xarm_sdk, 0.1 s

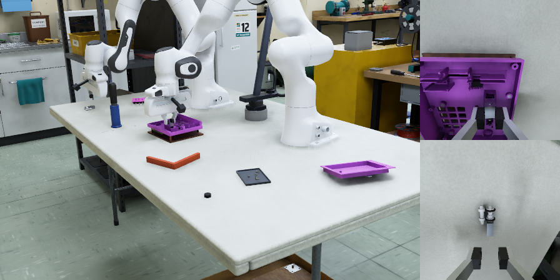R 534 -666 65, 8 -22 -97, 21 -95 23, 22. L 431 12 69, 0 0 -100, 100 9 0, 13. Camera 1185 1633 555, -48 -82 -31, -86 51 -4
right.set_servo_cartesian([533.7, -665.5, 64.6, 166.8, -1.7, 13.0])
right.set_gripper_position(234)
left.set_servo_cartesian([431.2, 12.5, 68.6, 179.9, -0.2, 95.2])
left.set_gripper_position(137)

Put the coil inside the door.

right.set_servo_cartesian([533.6, -665.8, 64.7, 166.8, -1.7, 13.0])
left.set_servo_cartesian([431.2, 13.3, 72.4, 179.9, -0.2, 95.2])
left.set_gripper_position(4)
